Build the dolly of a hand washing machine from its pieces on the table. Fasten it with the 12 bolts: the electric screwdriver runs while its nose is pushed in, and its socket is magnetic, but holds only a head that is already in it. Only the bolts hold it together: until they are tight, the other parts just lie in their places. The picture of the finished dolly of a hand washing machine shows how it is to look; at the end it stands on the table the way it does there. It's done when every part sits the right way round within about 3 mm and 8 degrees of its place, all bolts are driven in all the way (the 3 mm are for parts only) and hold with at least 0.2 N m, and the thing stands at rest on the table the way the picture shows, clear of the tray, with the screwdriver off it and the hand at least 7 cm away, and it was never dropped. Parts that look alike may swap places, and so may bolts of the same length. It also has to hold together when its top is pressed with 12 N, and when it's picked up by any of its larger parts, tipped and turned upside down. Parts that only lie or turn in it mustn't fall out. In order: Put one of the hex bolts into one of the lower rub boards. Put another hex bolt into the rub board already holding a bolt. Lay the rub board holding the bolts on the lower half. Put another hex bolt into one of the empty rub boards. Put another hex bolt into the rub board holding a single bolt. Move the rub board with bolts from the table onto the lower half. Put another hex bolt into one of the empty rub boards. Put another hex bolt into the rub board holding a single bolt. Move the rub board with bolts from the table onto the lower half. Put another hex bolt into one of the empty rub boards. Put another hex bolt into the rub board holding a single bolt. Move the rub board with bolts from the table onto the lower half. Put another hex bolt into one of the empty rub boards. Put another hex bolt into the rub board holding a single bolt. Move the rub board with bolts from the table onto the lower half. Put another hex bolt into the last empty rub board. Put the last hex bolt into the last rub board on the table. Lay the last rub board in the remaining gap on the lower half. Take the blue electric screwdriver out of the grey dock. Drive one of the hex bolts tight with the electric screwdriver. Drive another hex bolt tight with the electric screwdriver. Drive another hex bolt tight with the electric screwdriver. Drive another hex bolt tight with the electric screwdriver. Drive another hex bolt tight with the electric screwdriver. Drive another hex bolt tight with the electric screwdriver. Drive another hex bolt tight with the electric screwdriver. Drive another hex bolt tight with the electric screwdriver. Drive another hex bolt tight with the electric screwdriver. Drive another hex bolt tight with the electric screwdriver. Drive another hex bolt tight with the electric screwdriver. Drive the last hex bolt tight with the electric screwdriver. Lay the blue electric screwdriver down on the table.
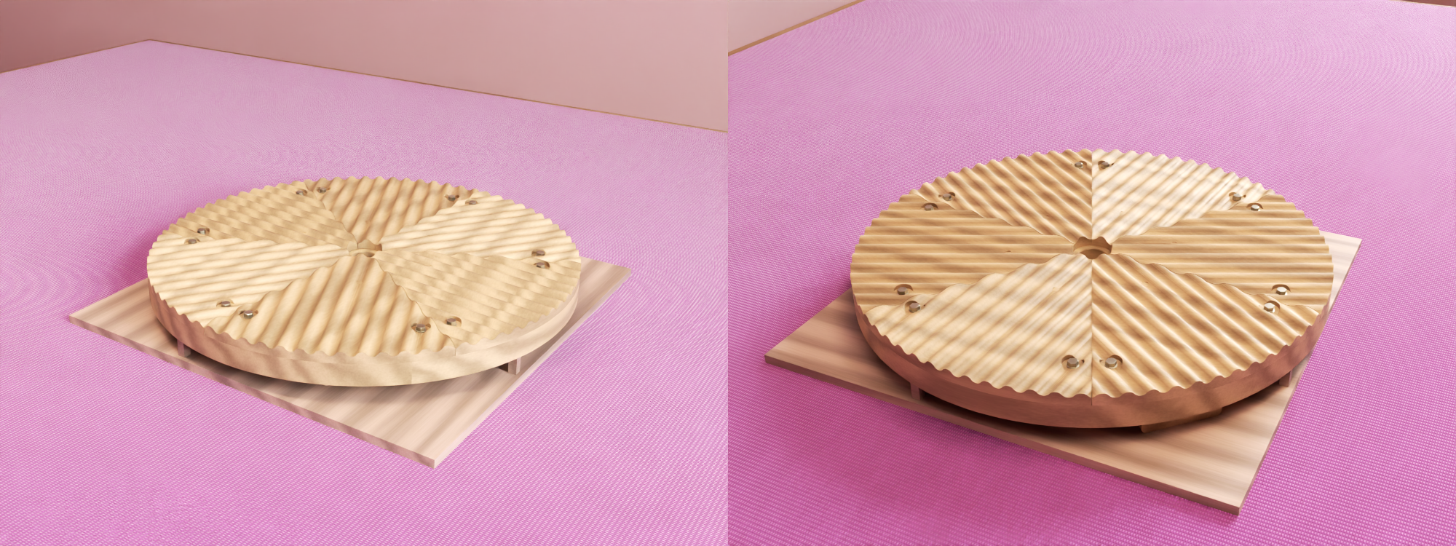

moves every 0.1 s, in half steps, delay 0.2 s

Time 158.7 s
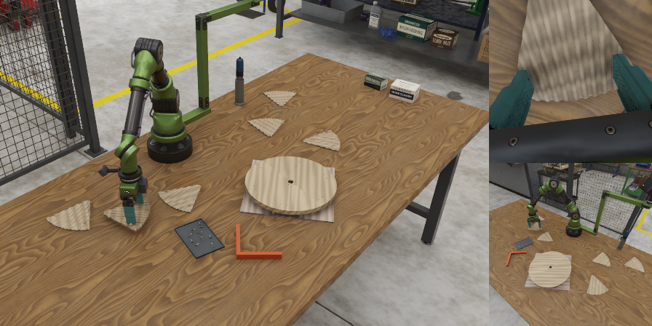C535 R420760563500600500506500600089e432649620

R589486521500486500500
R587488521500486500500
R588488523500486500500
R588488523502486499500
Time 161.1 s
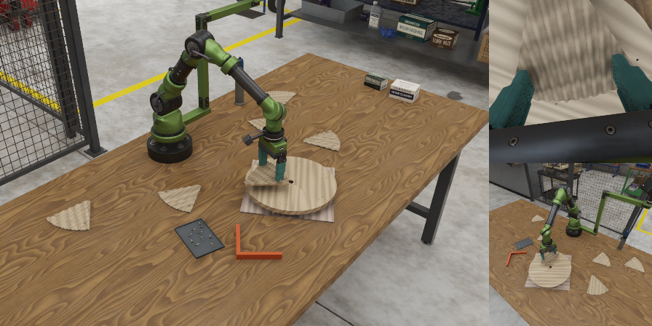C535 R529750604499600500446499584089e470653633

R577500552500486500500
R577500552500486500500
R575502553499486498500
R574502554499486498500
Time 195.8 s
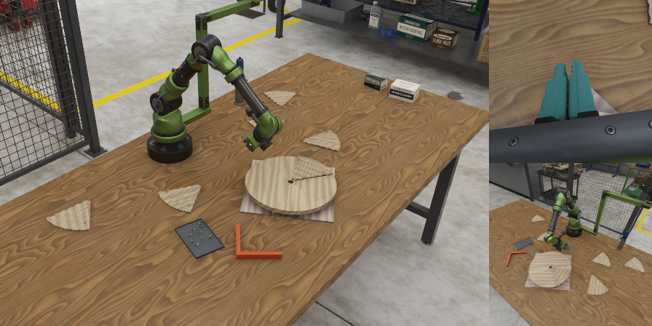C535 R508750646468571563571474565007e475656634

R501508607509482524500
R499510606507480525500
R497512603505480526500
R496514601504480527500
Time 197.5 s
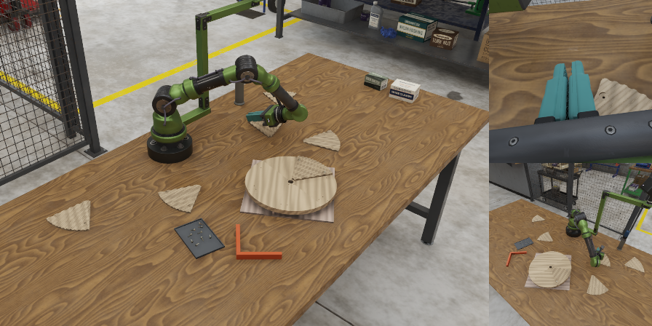C535 R507757706417534544546499589007e503683658

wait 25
R501500502
R507504510
R512510521
R517514527
R519516531
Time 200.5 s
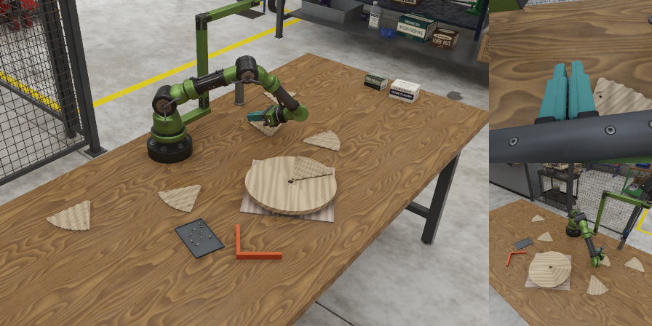C535 R508758708417534544546499589007e504685659

R514516526
R508514516
R505512506
R503510501
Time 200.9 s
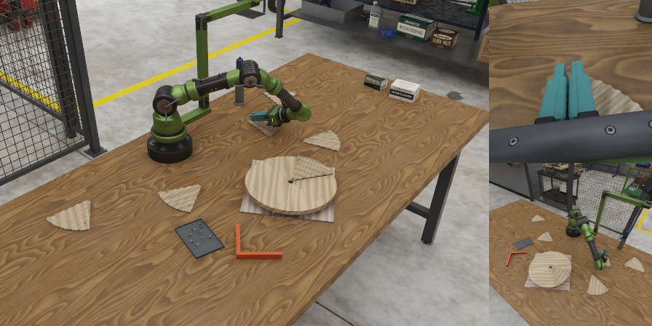C535 R511761713417534543546499589007e506690663

R500506500
R500504500
R500506500
hold
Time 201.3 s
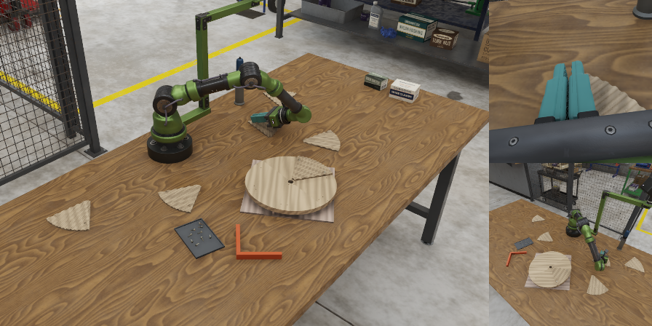C535 R511762713417534544546499589007e507691663

hold
R500502500
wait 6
R499502503
hold
hold
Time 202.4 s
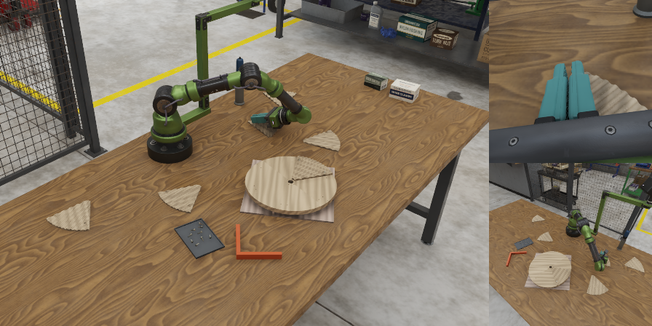C535 R511763713417534544546499589007e507692663

R498502501
hold
R499502498
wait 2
R502502499
R503502501
hold
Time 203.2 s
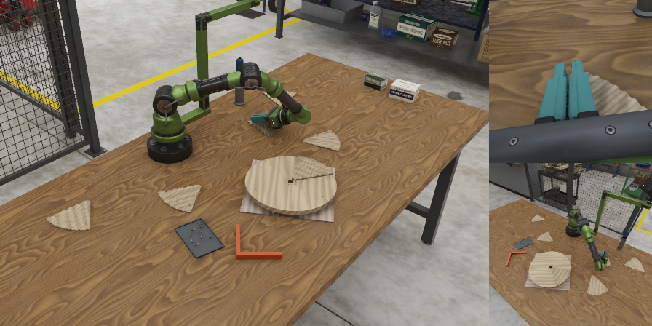C535 R511763713417534544546499589007e507692663

hold
R501504502
R501504502499500498500
hold
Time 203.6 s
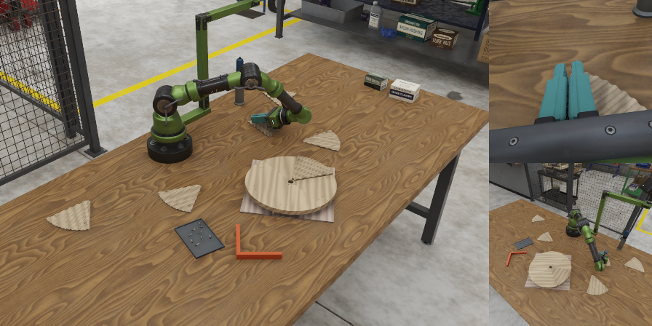C535 R511763713417534544546500589007e507692663

R500504500
hold
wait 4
R499504498
R498502496
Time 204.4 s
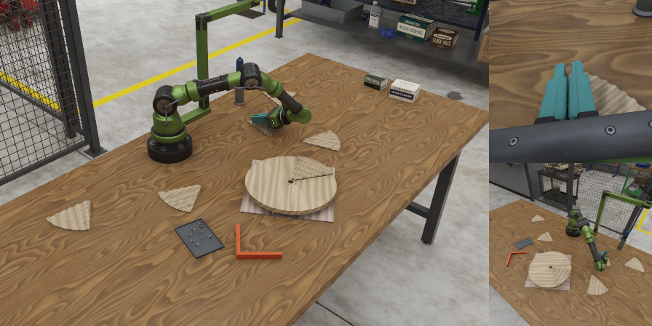C535 R511763713417534544546500589006e507692663

hold
R501502497
R502502499
R503502501
hold
R501502502
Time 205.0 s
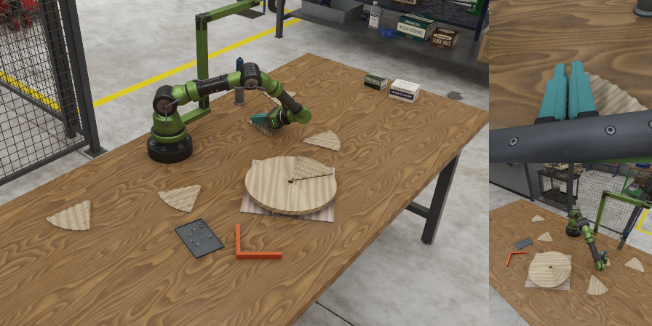C535 R511763713417534544546500589007e507692663

R499502503
R498500501
R497500499
hold
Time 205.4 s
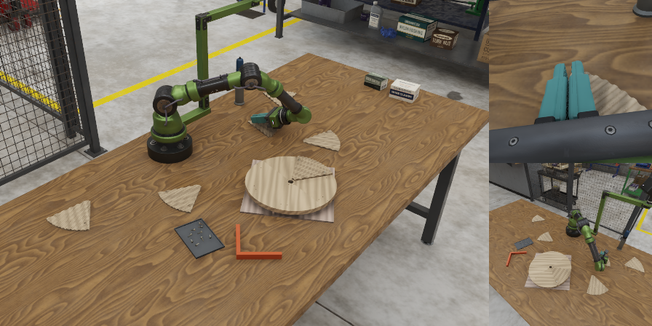C535 R511763713417534543546500589007e507692663

R499500498
R501500497
R503500497
R504500498
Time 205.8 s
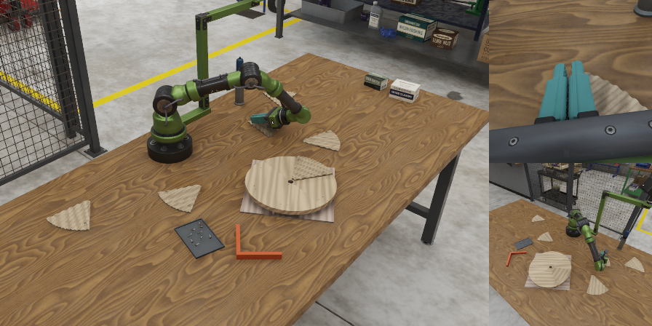C535 R511763713417535544546500589007e507691663

R503500501
R502500504
R500502504
hold
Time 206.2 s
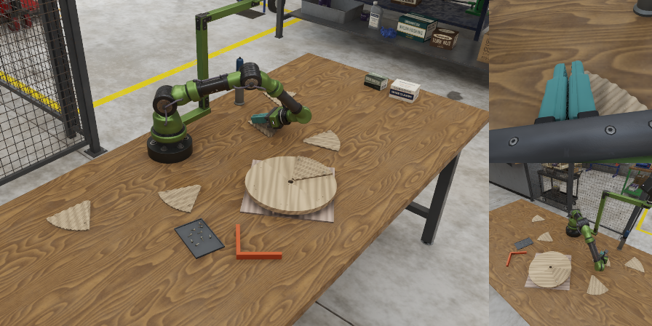C535 R512763713417535544546500589007e507692663

R497502503
R496502502
R496502500
R495502498
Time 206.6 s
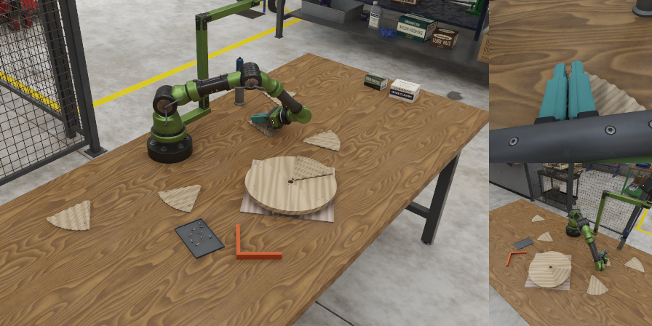C535 R511763713417535544546500589006e507692663

R497502497
R502502499
hold
hold
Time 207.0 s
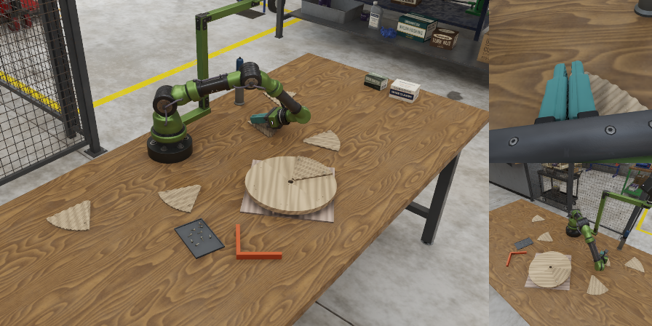C535 R511763713417535544546500589006e507691663

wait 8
R500500500500500500507
hold
hold
hold
hold
hold
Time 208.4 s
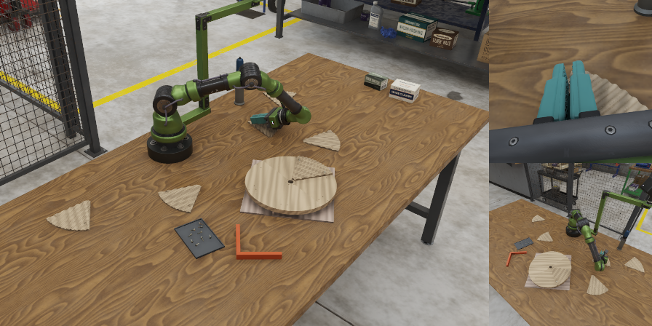C535 R511763713417535544546500589013e507692663

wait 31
R500496500
R499484498
R500472491497504499503
R500474467490514498500
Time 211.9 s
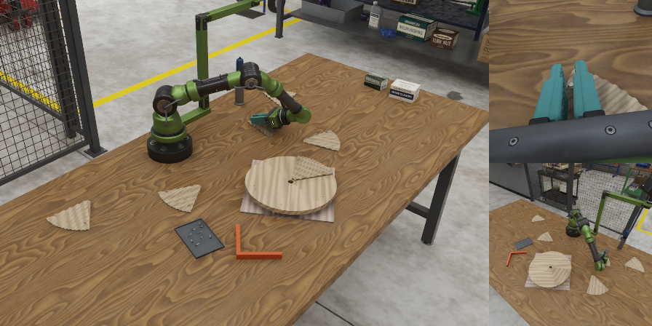C535 R511762713417535544546500589013e506691663

R501484445485524496500
R500490429484528494495
R499492421482530495500
R498494419480530496500
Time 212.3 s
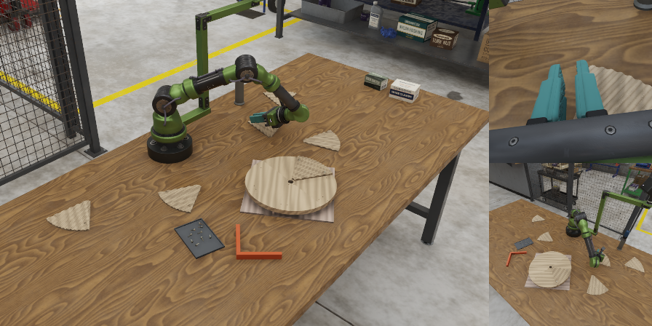C535 R511758703425541552559506580016e501679656

R498496419480530496506
R498496419481530498500
R496496420481532498500
R496496420481532498500
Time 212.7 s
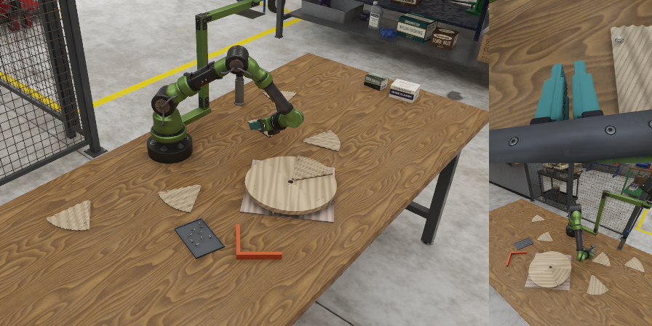C535 R510757685440551561576514563012e494669648

R494496421482530499500
R493498422483530501500
R491500423483532501500
R488500422481532502500
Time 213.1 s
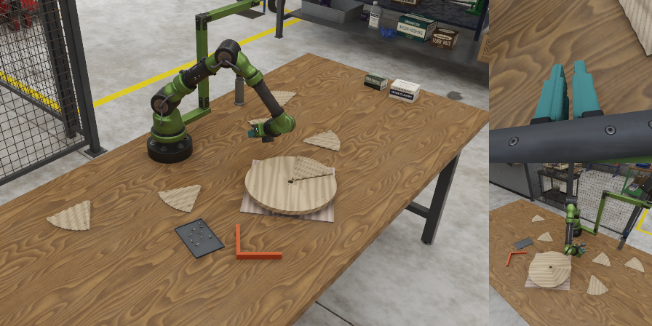C535 R509756668456560566589521541012e486662643

R488500422481532502500
R485498421483532501500
R484500422484532503500
R483500424485532505500
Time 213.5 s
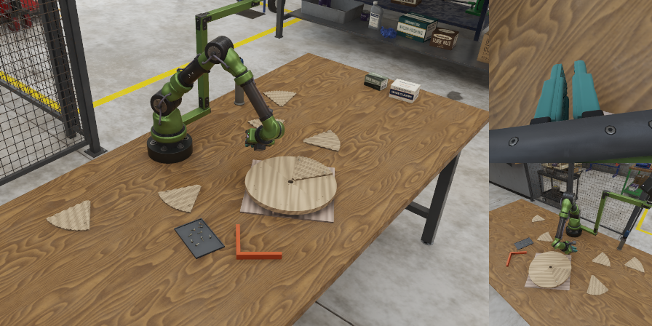C535 R506756651471569567596526515012e480657639

R483500424485532505500
R482500422483532506500
R480502423483532506500
R479502426485532505500
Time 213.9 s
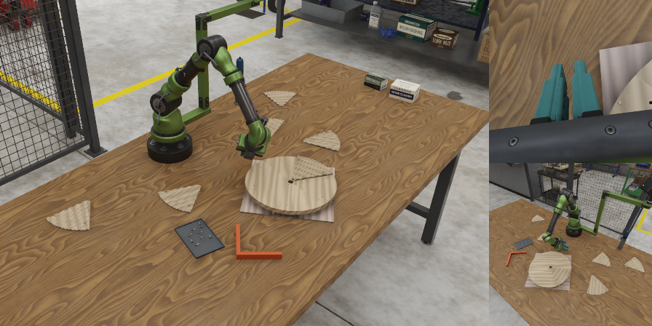C535 R502756634485575564595529488012e475655636

R479502426485532505500e490498492
R479502426485532507500
R478502424485532507500
R476502425485534507500
